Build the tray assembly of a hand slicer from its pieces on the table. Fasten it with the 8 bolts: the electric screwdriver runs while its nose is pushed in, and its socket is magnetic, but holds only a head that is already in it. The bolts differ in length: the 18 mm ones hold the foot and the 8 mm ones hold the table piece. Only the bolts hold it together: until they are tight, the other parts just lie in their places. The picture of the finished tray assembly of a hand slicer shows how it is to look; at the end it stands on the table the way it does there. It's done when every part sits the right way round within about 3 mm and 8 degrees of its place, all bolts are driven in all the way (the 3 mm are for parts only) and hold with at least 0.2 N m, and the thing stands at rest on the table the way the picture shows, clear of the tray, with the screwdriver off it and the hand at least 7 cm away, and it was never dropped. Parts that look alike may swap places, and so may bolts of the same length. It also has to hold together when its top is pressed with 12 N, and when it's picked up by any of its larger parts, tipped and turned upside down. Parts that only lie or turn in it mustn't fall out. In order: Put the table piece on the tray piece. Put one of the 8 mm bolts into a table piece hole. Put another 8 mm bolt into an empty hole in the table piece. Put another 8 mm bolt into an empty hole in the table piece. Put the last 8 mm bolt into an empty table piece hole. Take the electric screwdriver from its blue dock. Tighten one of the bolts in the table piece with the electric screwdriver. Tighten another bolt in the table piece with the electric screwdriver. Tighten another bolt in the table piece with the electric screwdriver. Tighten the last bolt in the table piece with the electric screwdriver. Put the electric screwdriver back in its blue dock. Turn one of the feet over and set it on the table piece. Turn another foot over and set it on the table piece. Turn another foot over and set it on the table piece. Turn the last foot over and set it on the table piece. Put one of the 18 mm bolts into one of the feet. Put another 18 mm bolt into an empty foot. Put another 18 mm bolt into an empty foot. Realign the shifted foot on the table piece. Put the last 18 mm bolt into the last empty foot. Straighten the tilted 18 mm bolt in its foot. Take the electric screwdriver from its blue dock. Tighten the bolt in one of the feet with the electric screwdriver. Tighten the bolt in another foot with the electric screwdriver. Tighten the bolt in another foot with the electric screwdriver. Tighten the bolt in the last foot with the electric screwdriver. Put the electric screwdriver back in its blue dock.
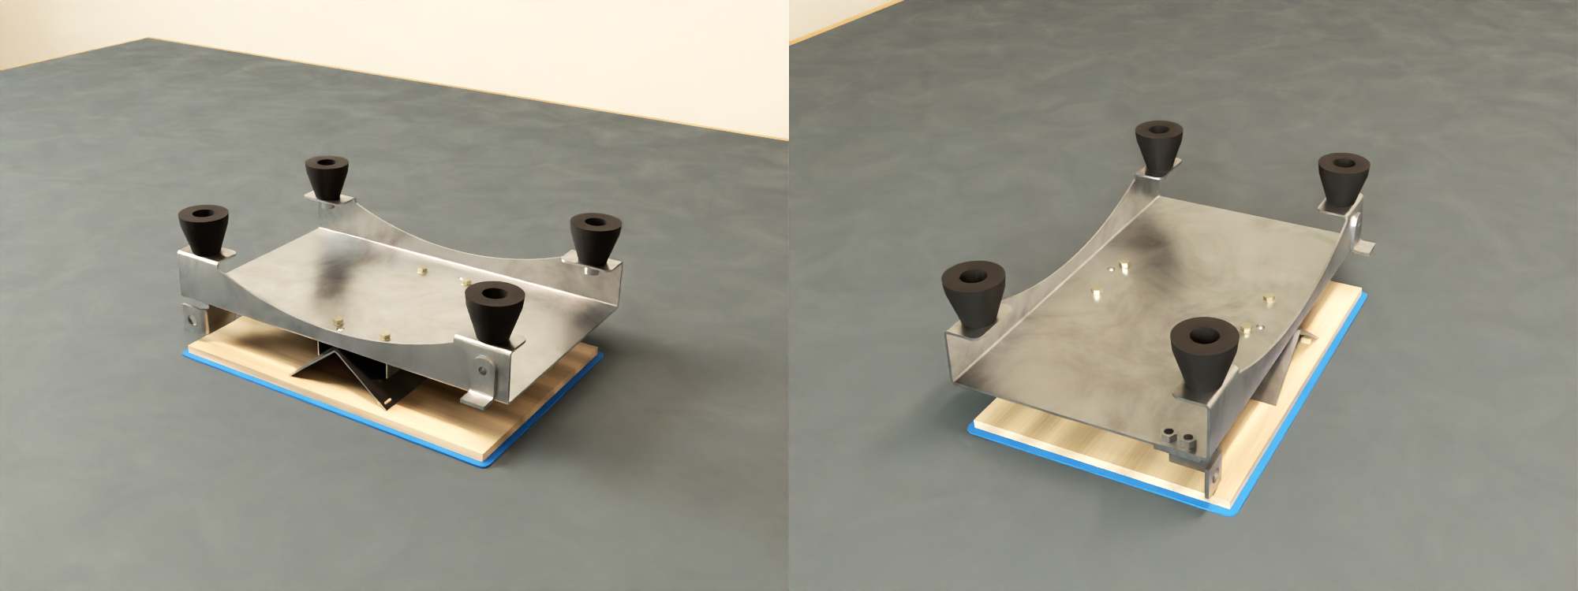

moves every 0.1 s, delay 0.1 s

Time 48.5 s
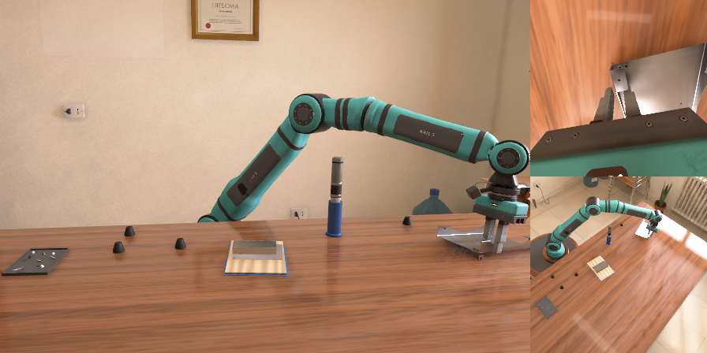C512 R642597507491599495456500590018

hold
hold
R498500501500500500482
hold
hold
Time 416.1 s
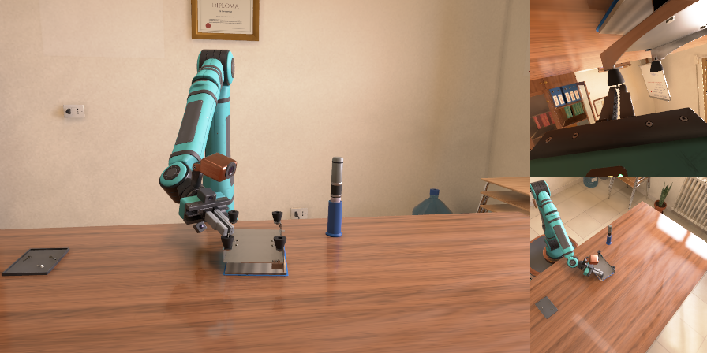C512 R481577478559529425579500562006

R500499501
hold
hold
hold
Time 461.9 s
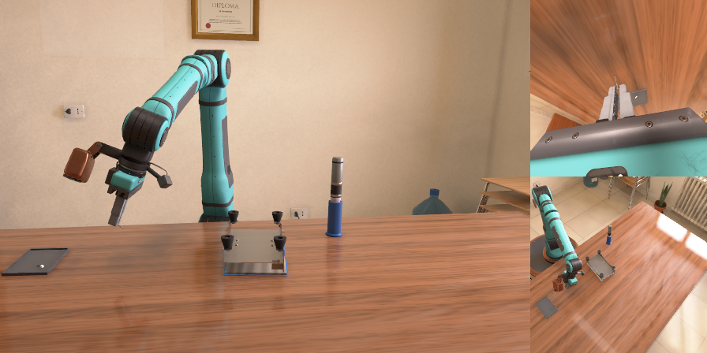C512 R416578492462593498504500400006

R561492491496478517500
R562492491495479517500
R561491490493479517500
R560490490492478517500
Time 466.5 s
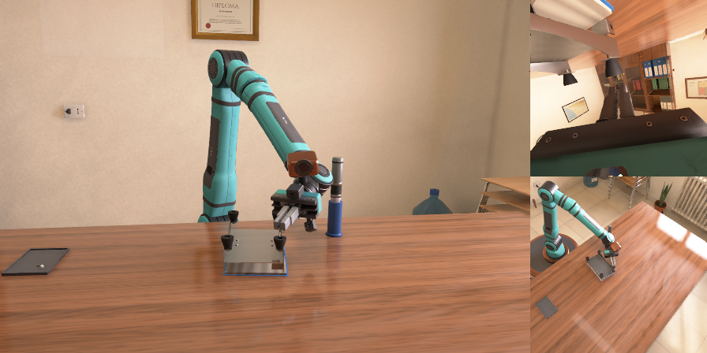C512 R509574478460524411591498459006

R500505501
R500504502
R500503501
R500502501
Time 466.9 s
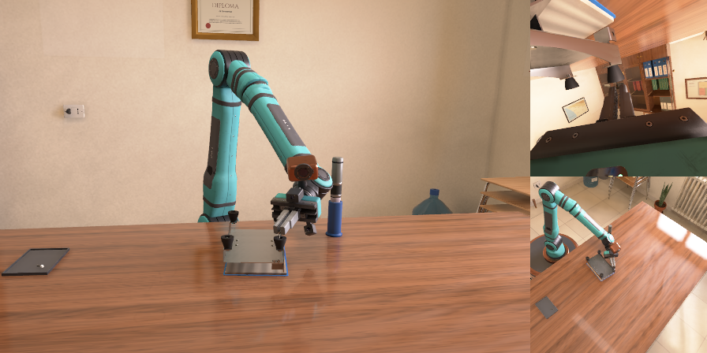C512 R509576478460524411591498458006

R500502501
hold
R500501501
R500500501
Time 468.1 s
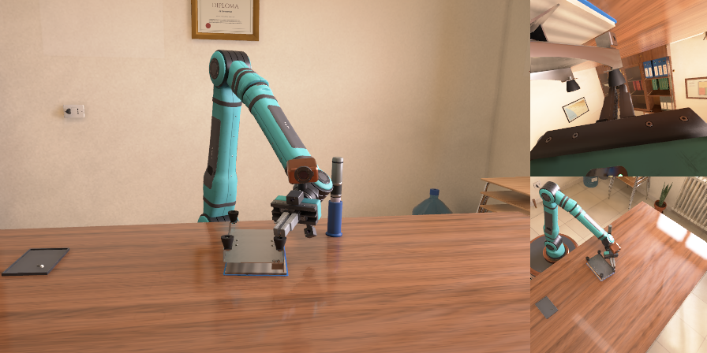C512 R509577478460523411591498458006

hold
hold
hold
hold
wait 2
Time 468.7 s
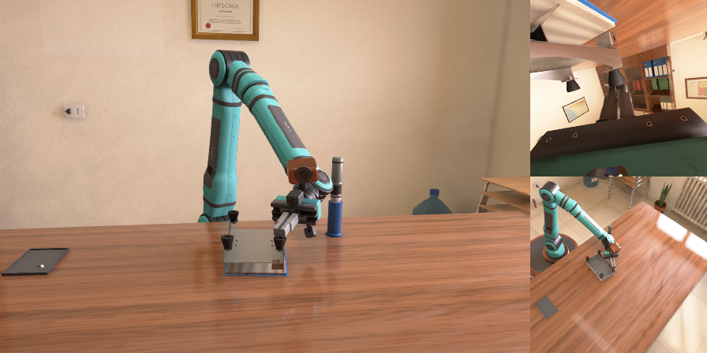C512 R509577478460523411591498458006

hold
hold
hold
hold
hold
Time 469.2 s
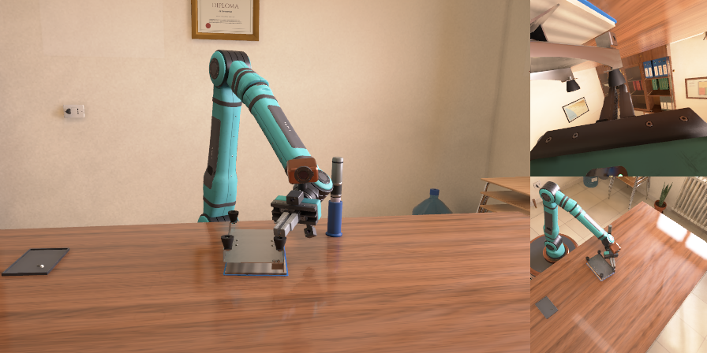C512 R509577478460523411591498458006

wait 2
R500499501
R500498501
R500497501
hold
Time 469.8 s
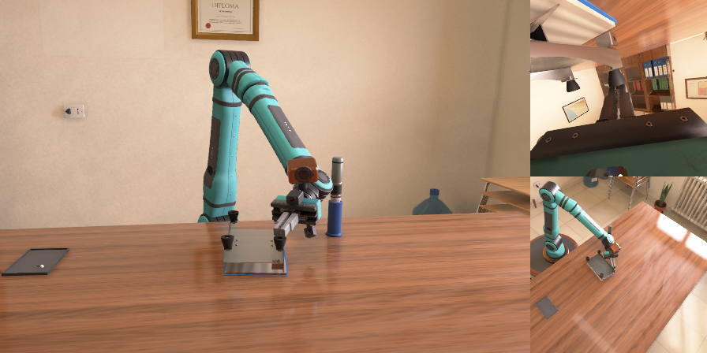C512 R509577478460524411591498458006

hold
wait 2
R500500501
hold
hold
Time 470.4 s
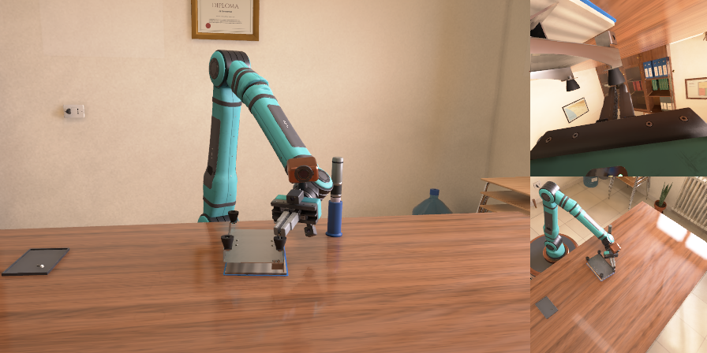C512 R509577478460524411591498459006

hold
R499500501
hold
hold
hold
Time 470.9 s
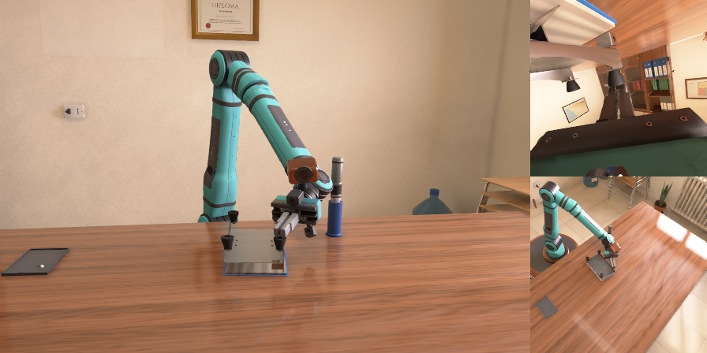C512 R509577478460524411591498459006

hold
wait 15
R500498500
R499497500
hold
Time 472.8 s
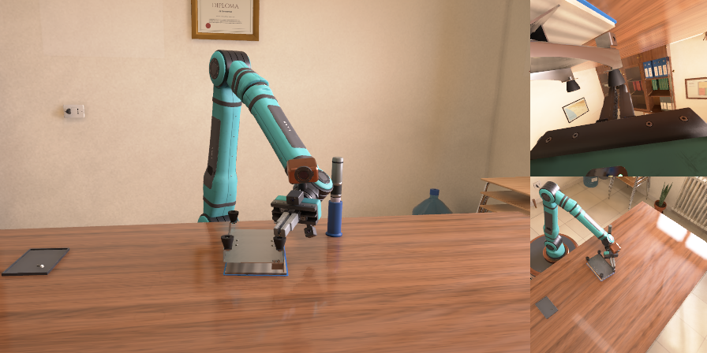C512 R509577478460524411591498459006

R499497501
hold
R500499501499500500500
R500500501
R500501501
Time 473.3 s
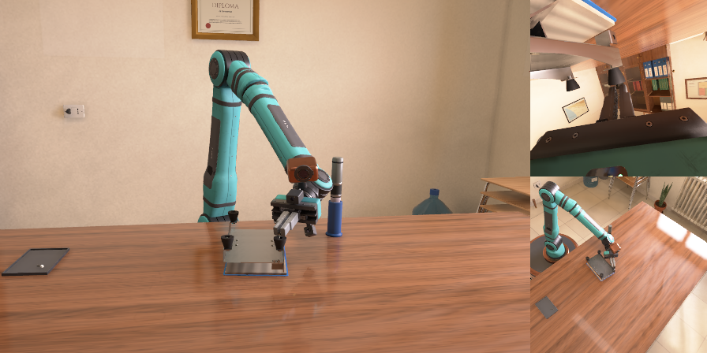C512 R509577478460524411591498459006

R500501501
hold
R500500501
hold
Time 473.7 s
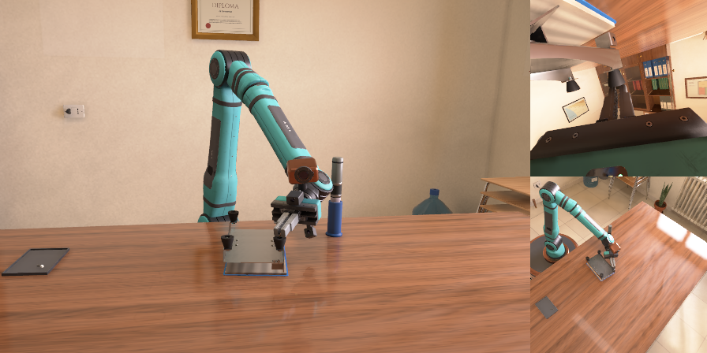C512 R509577478460523411591498459006

hold
hold
hold
hold
hold
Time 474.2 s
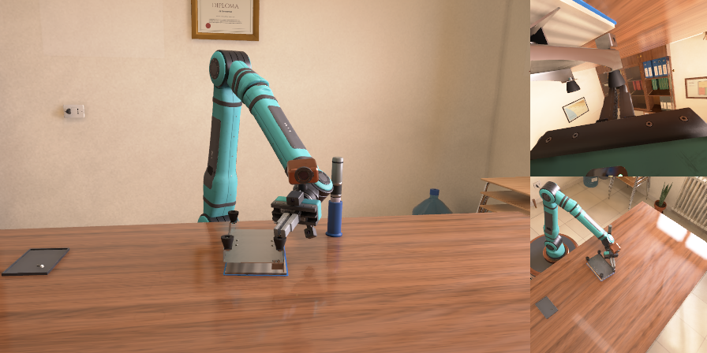C512 R509578478460523411591498459006

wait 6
R500499501500500500515
R500499501500500500505
hold
hold
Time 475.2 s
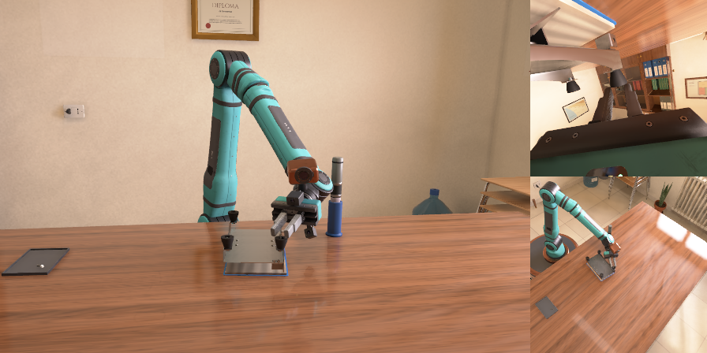C512 R509578478460523411591498459018

hold
hold
hold
hold
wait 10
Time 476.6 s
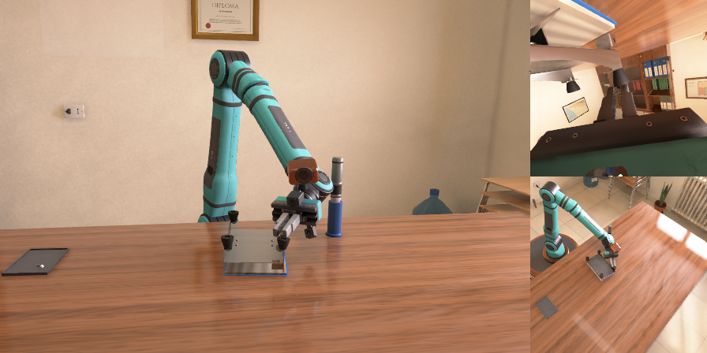C512 R509578478460523411591498459011

hold
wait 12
R500495501
R500490501
R500481501502499498500
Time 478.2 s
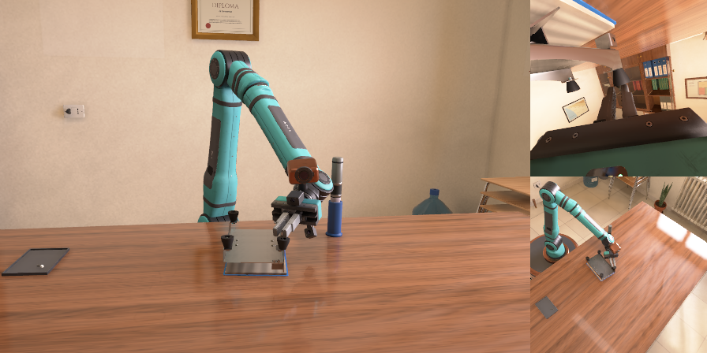C512 R509577478460523411591498459011

R500472501506499497500
R500471500514500494500
R501479499522500491500
R503489497528499488500
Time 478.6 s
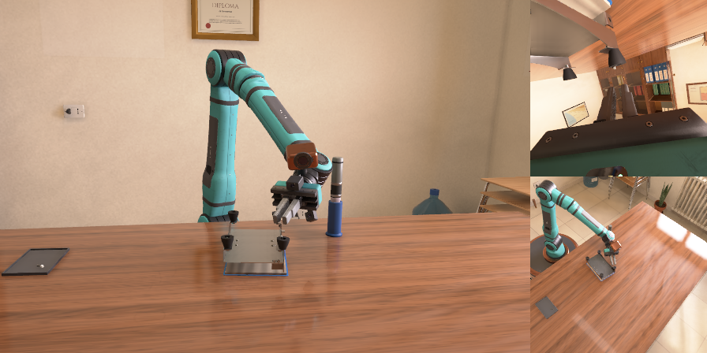C512 R509569478461534414591498458011

R504495497531499486500
R504499498531498486537
R505506498528498487500
R504514499523499489500
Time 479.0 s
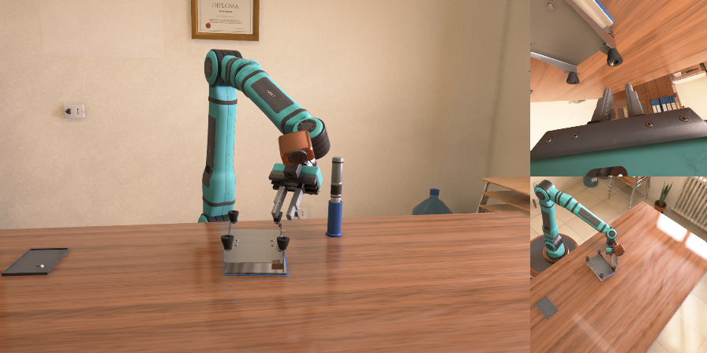C512 R510568477470568433591500459034

R502518499515500493500
R500516501
hold
R500503502
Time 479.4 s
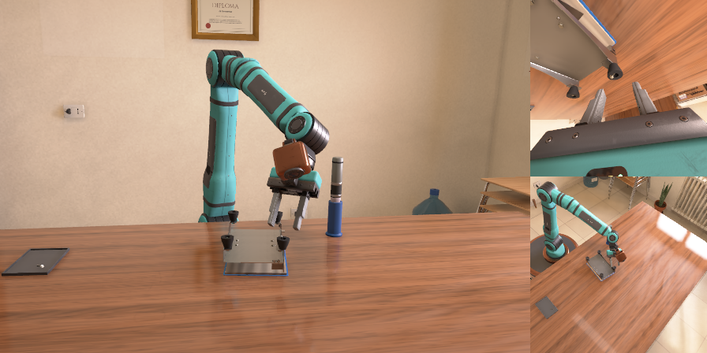C512 R511574477476581446591500459048

hold
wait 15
R499500501
R499504501
R499508501
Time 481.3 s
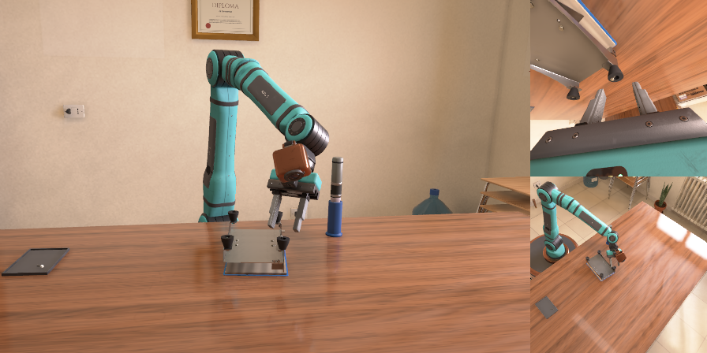C512 R511574477476581446591500459048

R499512501
R499513501
R499512501
R499508501
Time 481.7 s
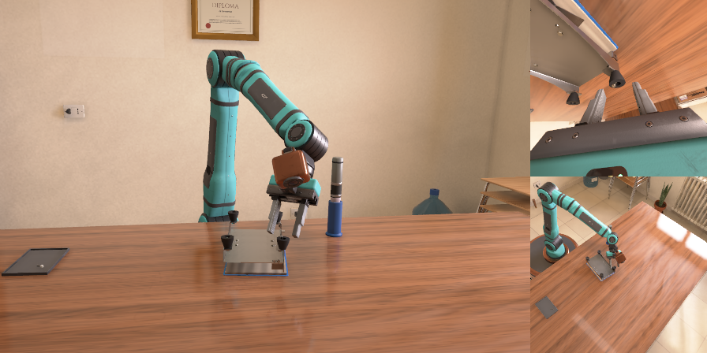C512 R511578477476581446591500459048

R499505501
R499503501
R500502501
hold
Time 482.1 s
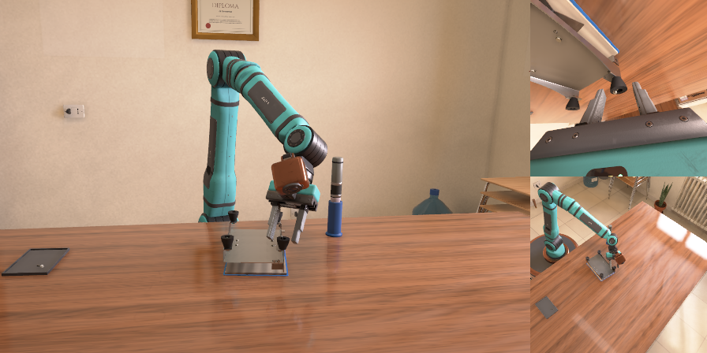C512 R510581477476581446591500459048

hold
R500499501
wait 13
R500499501500500500460
R500499501500500500460
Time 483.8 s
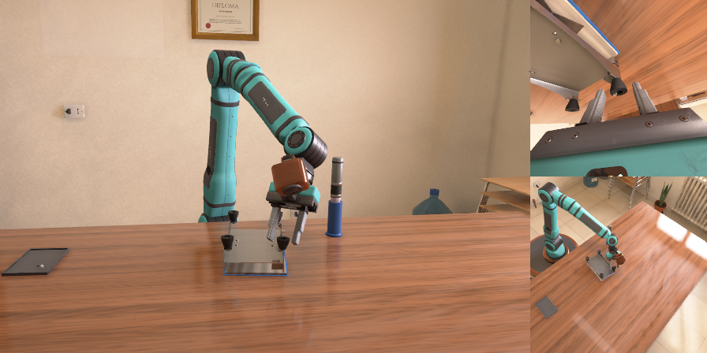C512 R510582477476581446591500459048

R500499501500500500460
hold
hold
hold
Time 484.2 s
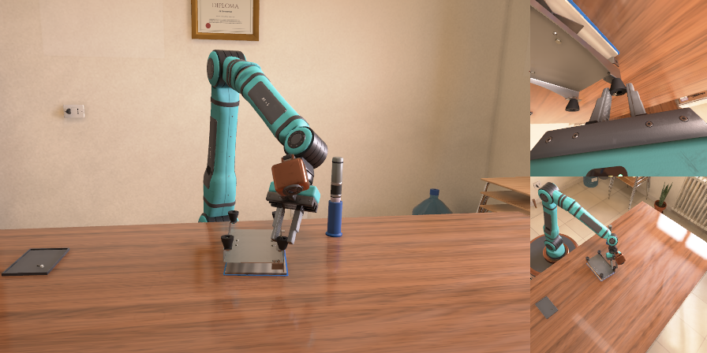C512 R511582477476581446591500459027

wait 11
R500498501
R500496501
R500494501
R500492501
R499493501
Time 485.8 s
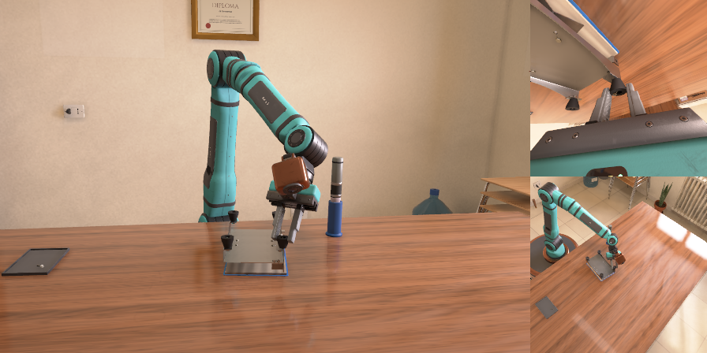C512 R511581477476581446591500459027

R499494500
R499496501
R498497502
R497498504
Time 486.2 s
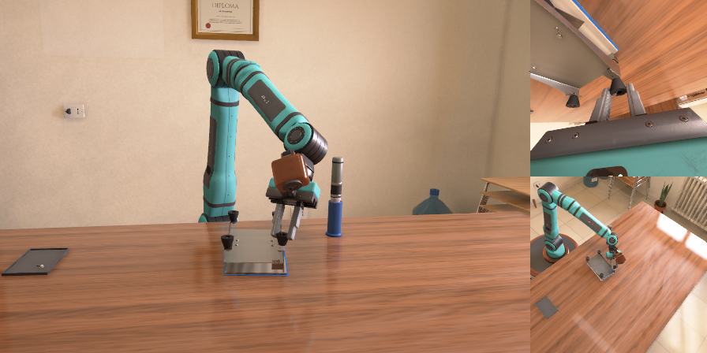C512 R510580477476581446591500459027

R496499504
R497499504
R498500503
R499501502
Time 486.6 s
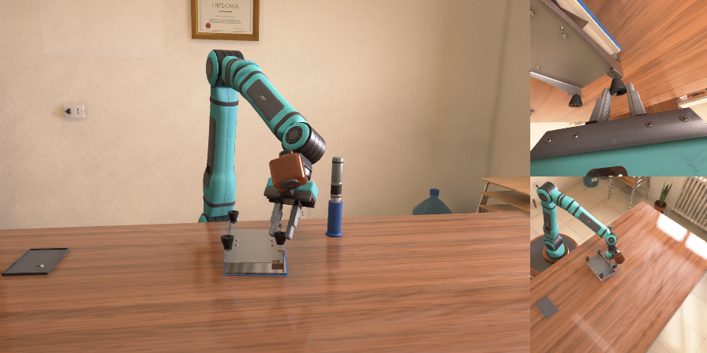C512 R509579478476581446591500459027

R499502501
R499503501
R500503502
R500502502
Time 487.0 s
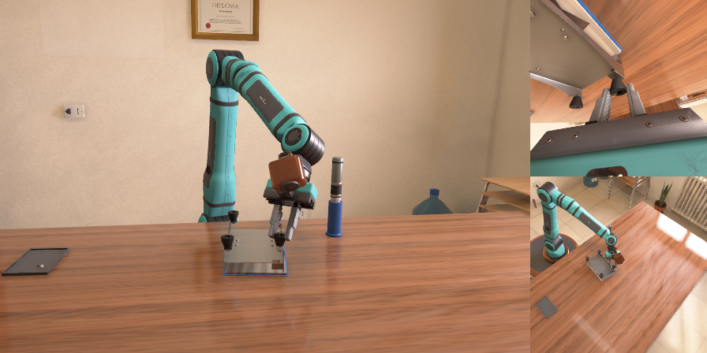C512 R509581478476581446591500459027

R500502501
R500501500
R500501500
hold
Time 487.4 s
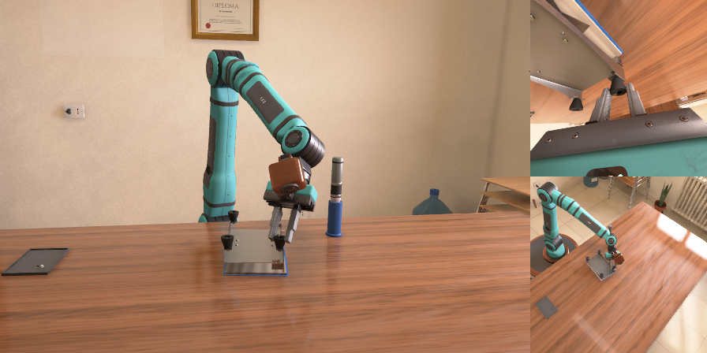C512 R509582478476581446591500459027

hold
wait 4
R500499501500500500521
hold
hold
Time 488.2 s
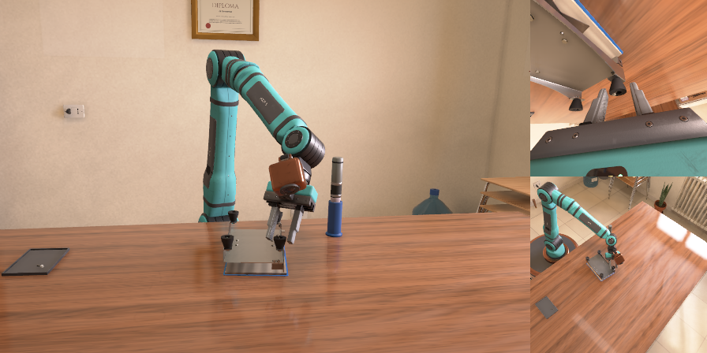C512 R509582478476581446591500459048

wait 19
R500496500
R500491500
R500481500500499500500
R499471500
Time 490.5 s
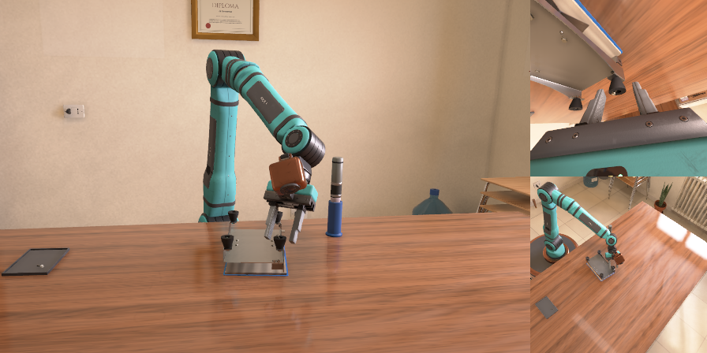C512 R509581478476581446591500459048

R488468501502496499500
R470472501504491498500
R452485502507485497500
R442497501508482497500
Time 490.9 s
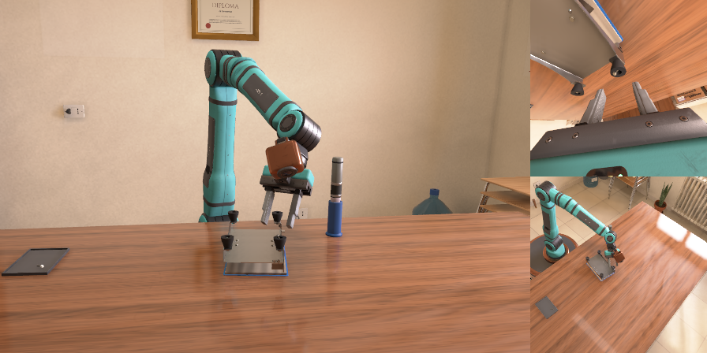C512 R506572478479582447593501464048

R440507501509481498500
R440510501509481499463
R441510502509480499500
R441510503509480499500
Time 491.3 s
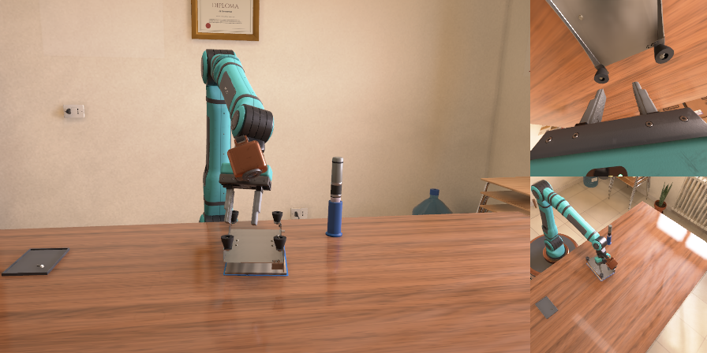C512 R488572478491588453598500483048

R441509504510480500500
R440509505510480501500
R439509504510480502500
R438509504509481502500
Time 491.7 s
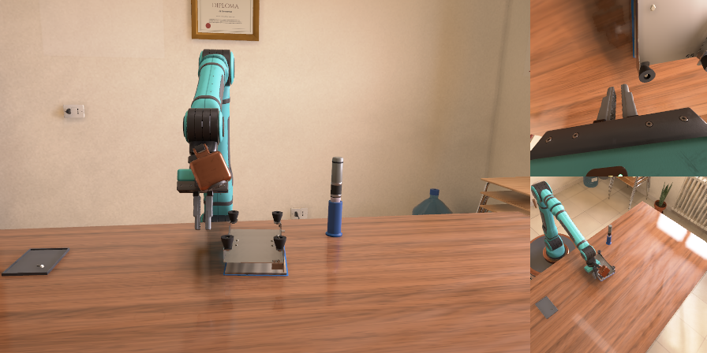C512 R464577478504593464599500510011

R437509503509481503500
R436509504509481504500
R436508504509480504500
R437508505509480505500
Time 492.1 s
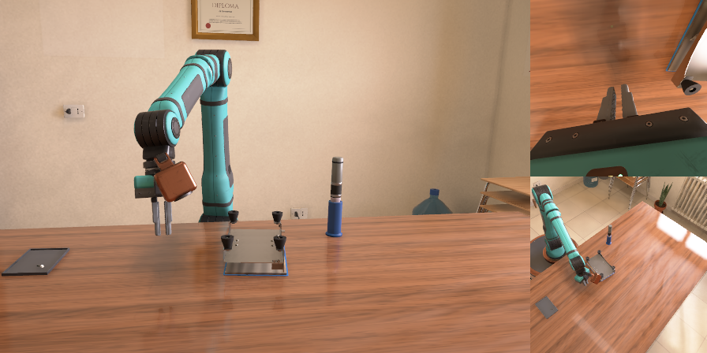C512 R442580479508597476594500533011

R438507505509480505500
R438508504509481506500
R438509504508481506500
R438509503508481507500
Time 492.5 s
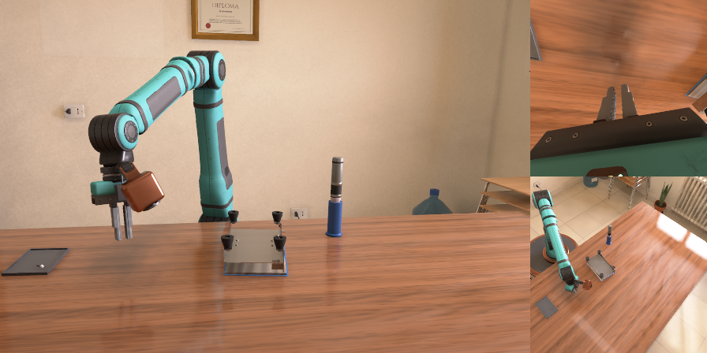C512 R420583480508599489583500555011

R438508504508480508500
R438507503507480508500
R437508503507481508500
R437508504506481508500
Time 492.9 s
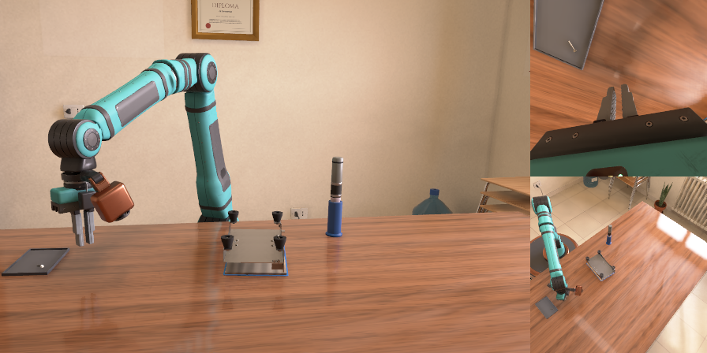C512 R401586480503600498570500571011

R445513504505484508500
R458520504503488507500
R475523503502493505500
R488520501501496503500
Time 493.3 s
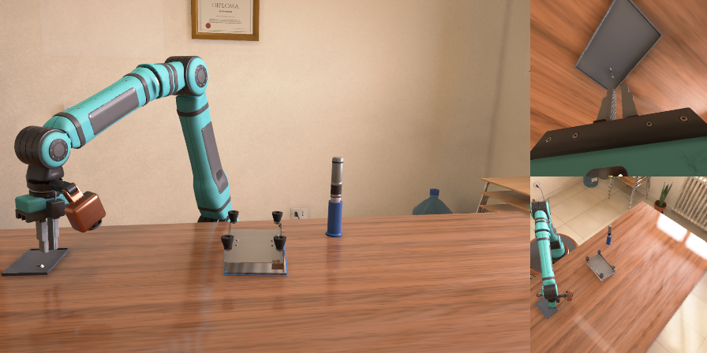C512 R380590481494600504553499585011

R497513500
hold
hold
R500498501
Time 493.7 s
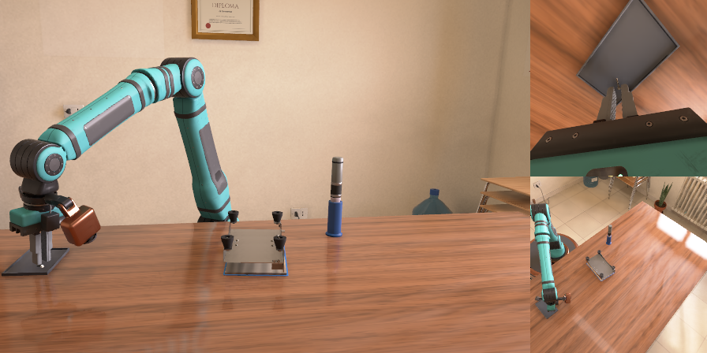C512 R375598481491599505549500587011

hold
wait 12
R500500501
R500503501
R500505501
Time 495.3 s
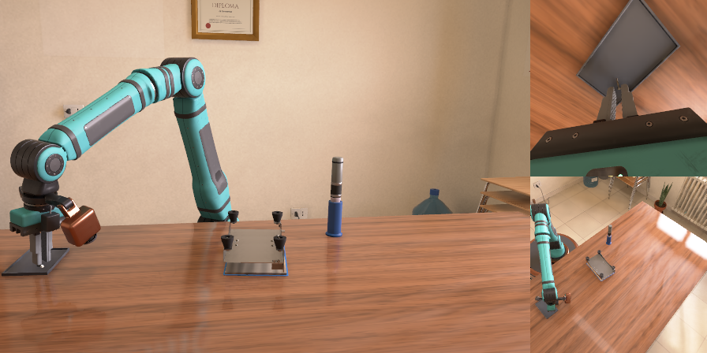C512 R375598481491599505549500587011

R500506501
R501505501
R501503501
R501502501
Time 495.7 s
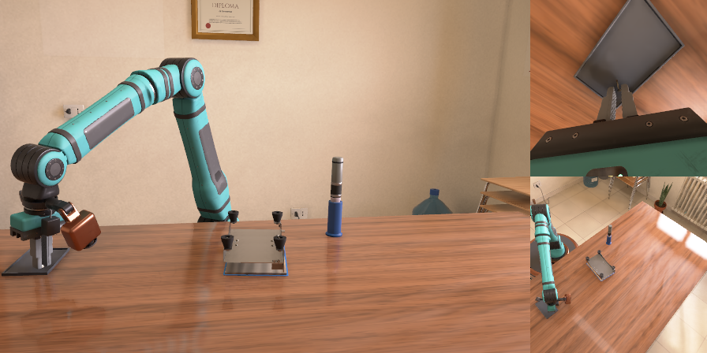C512 R375600481491599505549500587011

hold
R500500501
R500499501500500500489
hold
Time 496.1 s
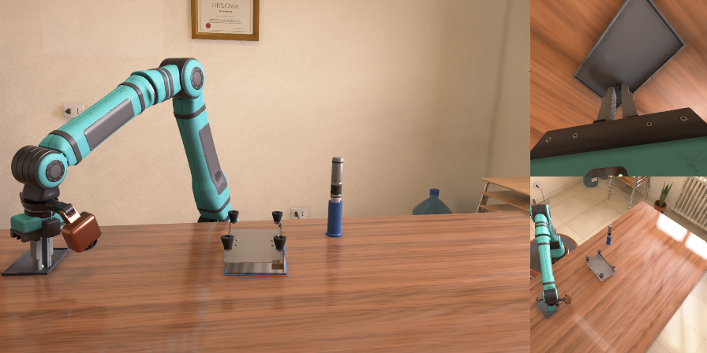C512 R375601481491599505549500587011

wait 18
R499498501
R498497501
R497497501
R497498501
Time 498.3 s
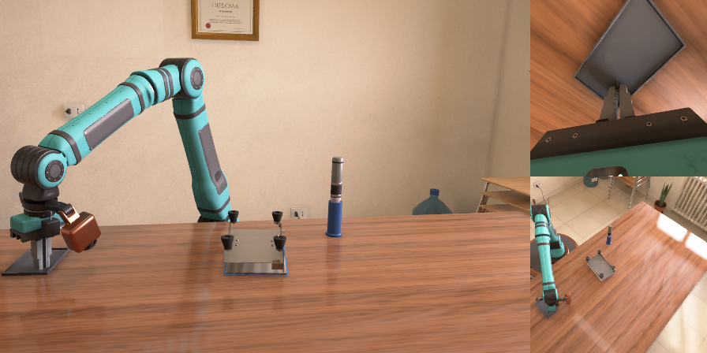C512 R375601481491599505549500587006

R497499501
R497500500
hold
R499499501500500500515
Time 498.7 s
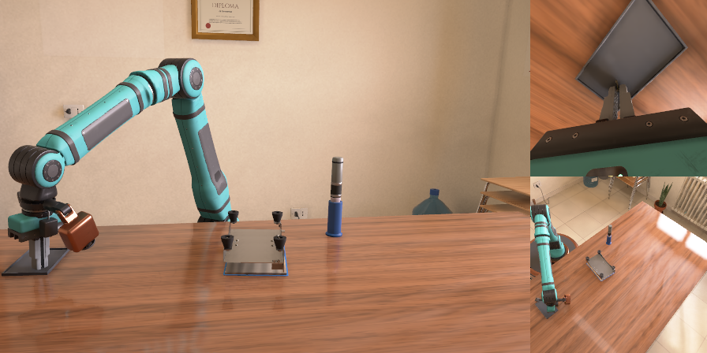C512 R374601481491599505549500587006

R500499501500500500505
hold
hold
hold
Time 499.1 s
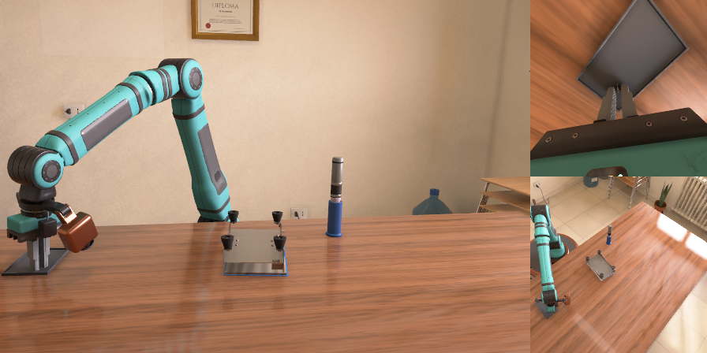C512 R374601481491599505549500587011

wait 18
R501498501
R502498500500501500500
R503498499500502500500
R502498498
R502498499499502500500
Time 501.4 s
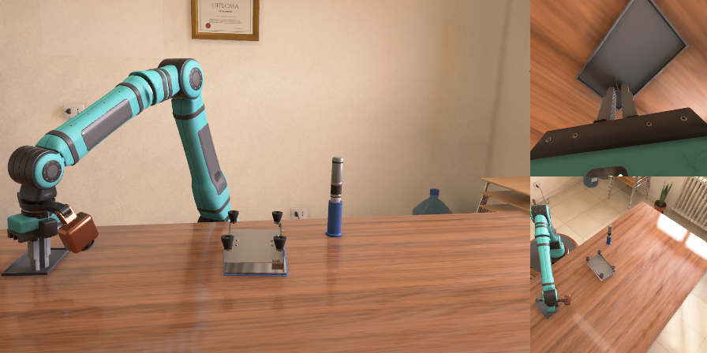C512 R374601480491599506550500587011

R502499500499502500500
R502499500
hold
hold
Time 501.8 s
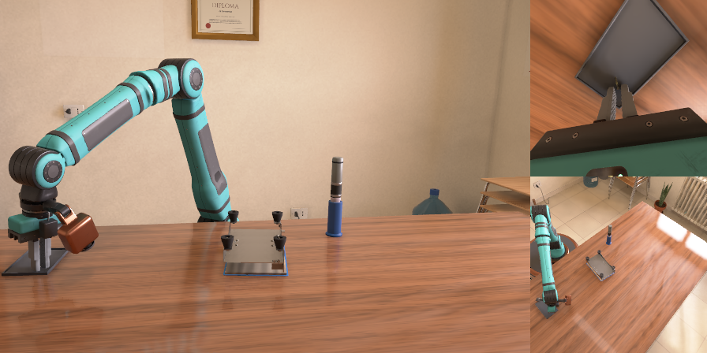C512 R375601480491599505552500586011

R500498501500500500489
hold
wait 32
R500497501
R500492501
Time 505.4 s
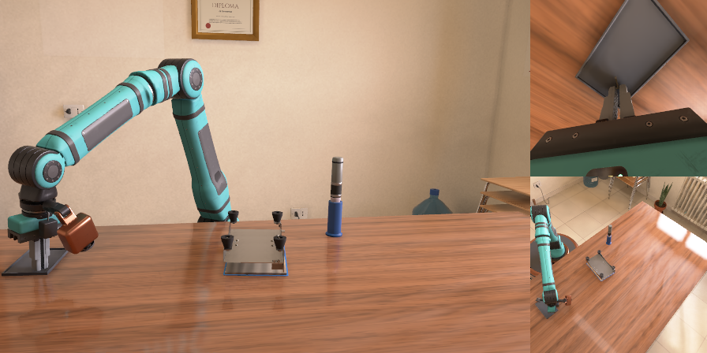C512 R375601479491599505552500586006

R502484502
R506473504499500499500
R515466507498499497500
R530467512495498492500
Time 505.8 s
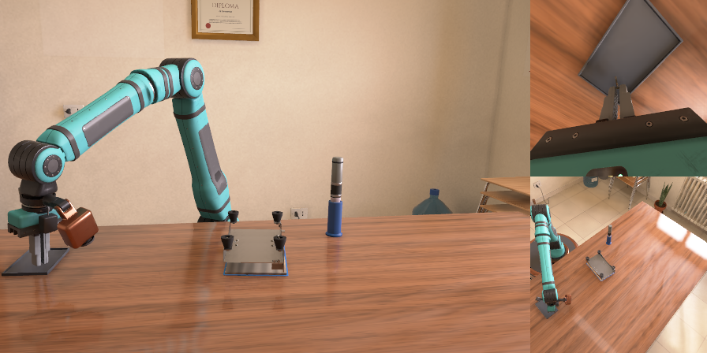C512 R375597480491599505552500586006

R546473516493496488500
R558482519491496485500
R564486521490495484500
R567488522490495483500
